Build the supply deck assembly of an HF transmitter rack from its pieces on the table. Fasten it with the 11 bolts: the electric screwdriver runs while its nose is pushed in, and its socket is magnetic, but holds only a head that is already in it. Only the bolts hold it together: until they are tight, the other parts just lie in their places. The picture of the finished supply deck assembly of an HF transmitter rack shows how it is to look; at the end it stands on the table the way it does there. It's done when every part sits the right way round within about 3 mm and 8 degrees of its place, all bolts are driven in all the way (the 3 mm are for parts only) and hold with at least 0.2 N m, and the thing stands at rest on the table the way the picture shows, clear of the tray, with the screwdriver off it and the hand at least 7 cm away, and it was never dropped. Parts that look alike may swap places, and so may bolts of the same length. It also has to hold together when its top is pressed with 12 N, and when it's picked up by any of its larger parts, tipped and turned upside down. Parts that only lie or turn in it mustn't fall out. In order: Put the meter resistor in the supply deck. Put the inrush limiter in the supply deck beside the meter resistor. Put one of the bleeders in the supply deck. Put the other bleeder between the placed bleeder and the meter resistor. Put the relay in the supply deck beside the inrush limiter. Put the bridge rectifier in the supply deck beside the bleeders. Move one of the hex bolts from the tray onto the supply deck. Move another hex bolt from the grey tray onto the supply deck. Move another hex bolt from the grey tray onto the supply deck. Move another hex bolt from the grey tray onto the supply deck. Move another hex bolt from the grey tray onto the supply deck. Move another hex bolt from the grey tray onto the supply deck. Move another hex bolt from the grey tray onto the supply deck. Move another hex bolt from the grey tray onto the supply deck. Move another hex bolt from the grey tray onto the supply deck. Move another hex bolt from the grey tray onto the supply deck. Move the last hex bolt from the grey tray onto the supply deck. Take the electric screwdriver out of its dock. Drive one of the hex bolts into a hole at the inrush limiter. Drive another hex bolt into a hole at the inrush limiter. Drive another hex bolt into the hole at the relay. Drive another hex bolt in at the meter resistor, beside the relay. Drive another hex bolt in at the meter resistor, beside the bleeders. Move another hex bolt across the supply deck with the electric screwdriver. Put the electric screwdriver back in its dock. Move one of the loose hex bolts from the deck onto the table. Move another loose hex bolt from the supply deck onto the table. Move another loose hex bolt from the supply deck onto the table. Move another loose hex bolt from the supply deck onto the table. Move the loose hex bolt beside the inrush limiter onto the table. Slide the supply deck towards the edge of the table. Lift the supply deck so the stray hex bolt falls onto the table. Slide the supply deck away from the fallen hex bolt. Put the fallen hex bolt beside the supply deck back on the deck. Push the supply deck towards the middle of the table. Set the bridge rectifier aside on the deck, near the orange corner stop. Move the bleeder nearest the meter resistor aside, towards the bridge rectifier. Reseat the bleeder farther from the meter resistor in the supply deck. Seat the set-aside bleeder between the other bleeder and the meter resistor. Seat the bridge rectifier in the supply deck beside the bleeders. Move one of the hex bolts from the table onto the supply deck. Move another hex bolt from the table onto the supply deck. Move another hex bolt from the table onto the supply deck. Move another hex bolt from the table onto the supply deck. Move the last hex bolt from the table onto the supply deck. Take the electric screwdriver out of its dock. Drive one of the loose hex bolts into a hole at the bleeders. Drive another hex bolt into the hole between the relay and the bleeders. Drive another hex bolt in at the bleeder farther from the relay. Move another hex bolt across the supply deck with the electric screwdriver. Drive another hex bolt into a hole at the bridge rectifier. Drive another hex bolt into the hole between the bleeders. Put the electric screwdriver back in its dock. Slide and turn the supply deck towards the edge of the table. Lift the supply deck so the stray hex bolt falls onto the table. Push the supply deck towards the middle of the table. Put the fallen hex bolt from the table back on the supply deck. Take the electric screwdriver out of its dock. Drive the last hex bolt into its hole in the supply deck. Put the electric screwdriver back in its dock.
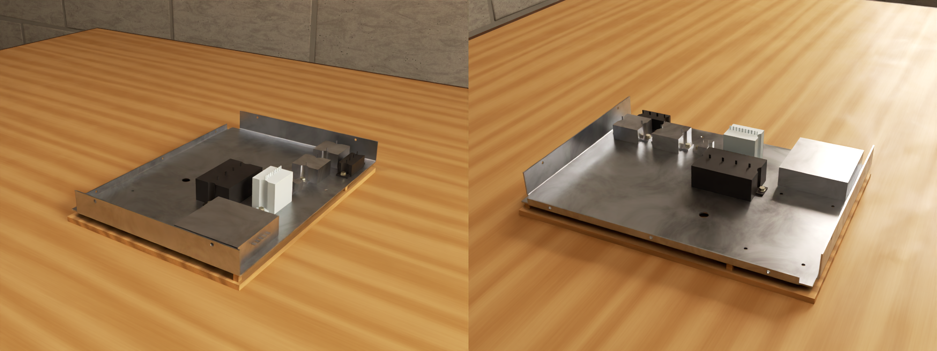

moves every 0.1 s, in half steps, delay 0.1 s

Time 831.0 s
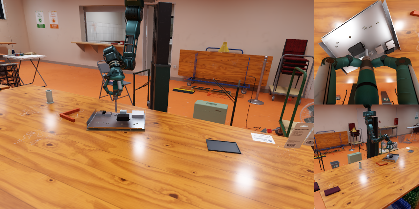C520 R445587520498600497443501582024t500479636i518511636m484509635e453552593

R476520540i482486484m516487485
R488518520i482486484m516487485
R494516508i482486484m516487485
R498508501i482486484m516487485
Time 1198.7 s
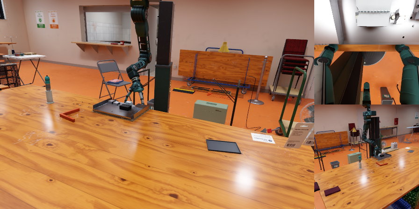C520 R470622590501600501441500581148t500416652i573542652m427542652e479548663

R494496487t500499500
Ri506503497
hold
Rt500499500
hold
Ri506503498
hold
R494496484
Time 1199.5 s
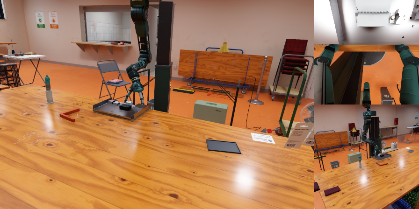C520 R470622590501600501441500581148t500416653i573542652m427542652e479548663

R492496478
R488496473
R485496466t500498499
R482496460t500497499
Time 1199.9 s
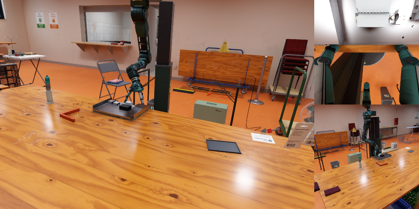C520 R469622589501600501441499581148t500417653i573542653m427542652e479548662

R480496454
R479496453i507504496
R484496462
R485496466
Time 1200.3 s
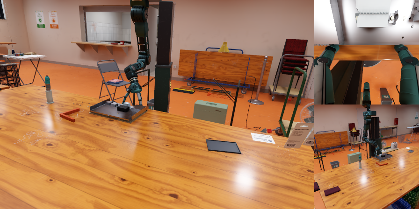C520 R467622583501600501441499581148t500418653i572542653m427542652e478550657

R485496466
R483496464i508504496
R484496462
R483498464
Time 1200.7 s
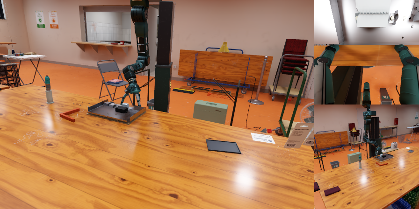C520 R464622578501600501441500581148t500418653i572542653m427542652e476552652

R485498466
R485496466i508505496
R485496466t500496498
R486498467
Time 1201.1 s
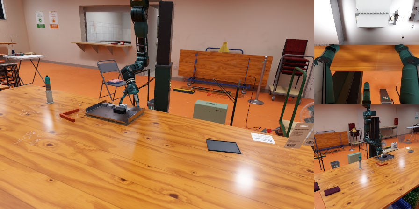C520 R462622573501600501441500581148t500418653i573542653m427542652e475553648

R490498472
R491498476
R492498481
Rt500496499
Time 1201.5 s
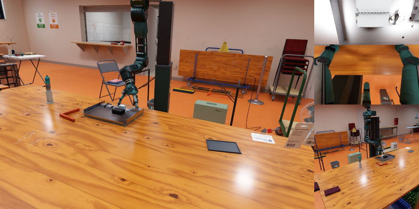C520 R461622571501600501441500581148t500418653i573542652m427542652e473554645

hold
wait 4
R494498487i508505496
R495498488
R497496490
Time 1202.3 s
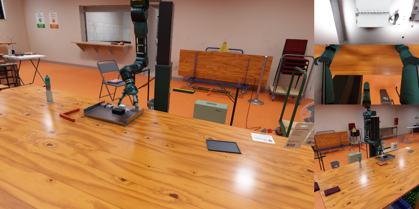C520 R461622571501600501441500581148t500418653i573542652m427542652e473554645

R496492493
R498482494
R499472498t500497499
R499462498i505503497
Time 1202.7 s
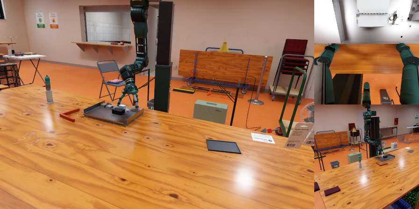C520 R461620571500600500441500581148t500416652i575543652m427542652e474554645

R498452501t500499500i501500500
R500448503t500501500i495497502
R501450502i494497503
R502458499
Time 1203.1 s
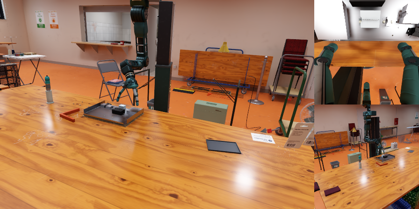C520 R461610571500600499441500580148t500415652i576544651m427542652e474553647

R502470499
R500484500
R500494500
R500498500
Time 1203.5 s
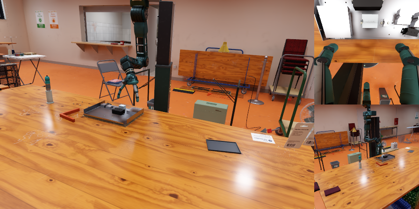C520 R461605571500600500441500580148t500416652i574542652m427542652e474553646

hold
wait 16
R500500500500498500500
R497500500500492500500
R493498498500484503500t500504500i497498500m503498500
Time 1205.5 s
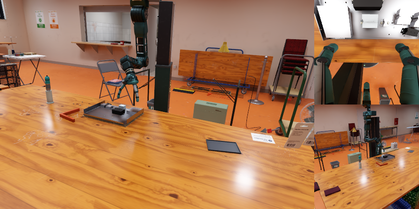C520 R461604571500600500440500580148t500416652i574542652m427542652e474553646

R489496496501472504500t500509500i492495500m508495500
R489494496501458507500t500512500i489494500m511494500
R485492497499444511500t500510500i490494500m510494500
R482490500499436514500t500507500i490494500m510494500
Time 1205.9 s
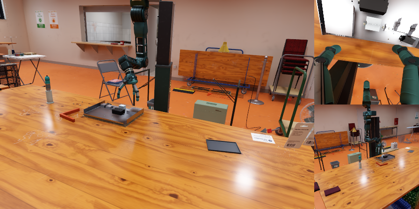C520 R459604570497600499426498567134t500425652i565538653m436537653e473554643

R482492500496434517500t500505500i490494500m510494500
R480494501491434518500t500505500i491495500m504498500
R481494503487434521500t500506500i496498500m504498500
R481492503486436524500t500508500i497499500m503498500
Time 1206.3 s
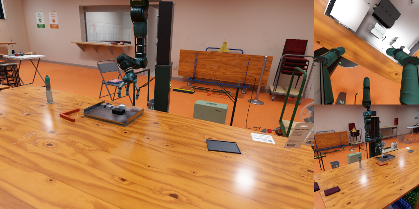C520 R455602570487599491404489526110t500434652i553531653m446531652e472555639

R483492504486436527500t500499500i496498500m505497500
R481492503485436528500t500502501i490494500m510494500
R482492500486438530500t500506500i488493499m512493499
R480492498487438531500t500510500
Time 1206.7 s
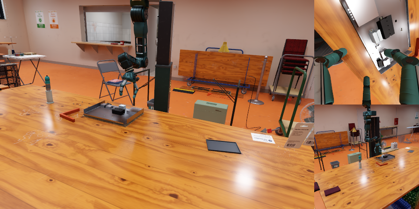C520 R451600570477593472406471482099t500437653i548527653m452528652e473554643

R479494497490438532500t500501499i507504500m493504500
R479494499493438532500
R480494498497438534500t500497500
R480494498501436533500
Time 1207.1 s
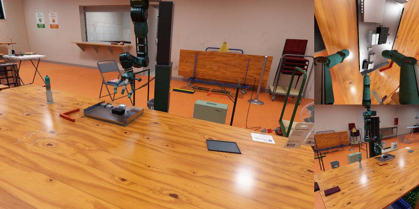C520 R446599570474585453432450447094t500443652i547527652m453527652e475553647

R482496497504436530500
R482500497510436528500
R483504496515438527500
R482508494517436527500
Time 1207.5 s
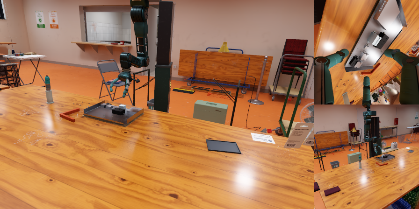C520 R442598569480581445475441423099t500442652i550529652m450529652e475553647

R479510494522438523500
R478510492525438521500
R478510492528438518500
R478510492530438517500
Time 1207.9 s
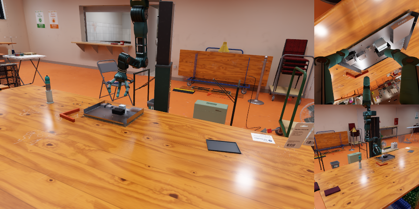C520 R438600568490586450523453415099t500442652i550529652m450529652e473554642

R477508491533438514500
R477506488533438512500
R479506487532438510500
R479508487530438508500
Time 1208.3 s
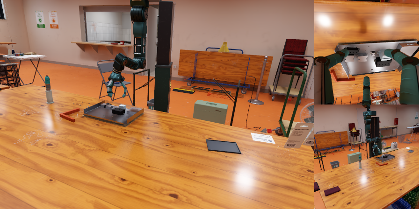C520 R434602566500595469564476427099t500442652i550529652m450529652e469555632

R476510486528436508500
R474510485524434506500
R473510483519432507500
R474510485515434508500
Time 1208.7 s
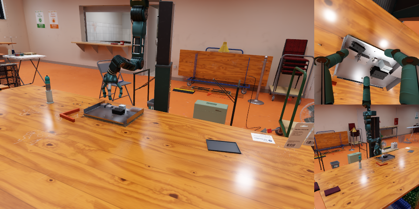C520 R429604564504599490592492461099t500442652i550529652m450529652e466555624

R478510489509444508500
R484508493505454506500
R491506495502468506500
R495504497501480504500
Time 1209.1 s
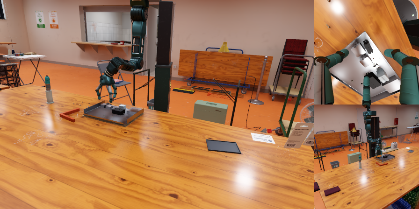C520 R424606561502600500600498501099t500442652i550529652m450529652e465555623

R496502498500490503500
hold
R500500500
hold
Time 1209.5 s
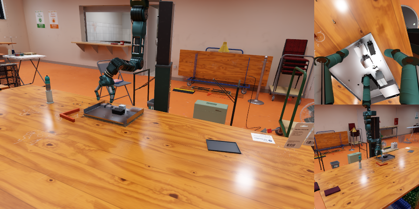C520 R423607561499600501599501511099t500442652i550529652m450529652e465555624

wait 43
Rt500501500i499500500m501500500
R502508512500506500500t500507500i494497500m506497500
R507520530500516500500t500512500i490494500m511494500
R509528545500524500500t500511500i489494500m511494500
R510528549499526498500t500511500i490494500m510494500
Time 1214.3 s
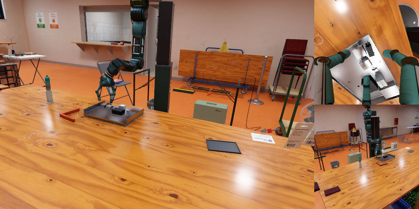C520 R423608563499600501600501506087t500449653i545526652m455526652e466555626

R507520536500520500500t500501500i499499500m501499500
R504510517500510500500t500505499i494497499m506497499
Rt500508498i490494498m511494498
Rt500510499i488493498m512493498
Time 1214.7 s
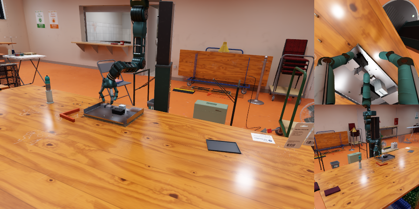C520 R425613571500600500600500492070t500456652i537522652m463522652e468555630

Rt500508499i490494498m510494498
Rt500507499i492496498m508496498
Rt500497501i506503502m494503502
hold
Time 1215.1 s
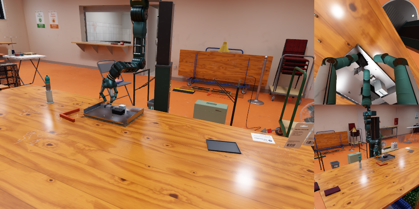C520 R425613571500600500600500492042t500468651i524514650m476514650e468555631

hold
Rt500498501
R500502500500502500500
R500506500
